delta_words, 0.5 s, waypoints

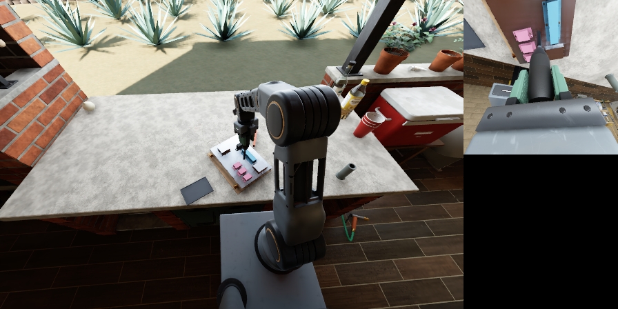R 70 538 476, 10 98 -14, 81 0 59, 37. Base. Head -4 54. Camera 764, 0 81 59, 100 0 0

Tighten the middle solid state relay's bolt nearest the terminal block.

R left 14 up 1 near 18 cw 1 close 37 B500500500 E499500
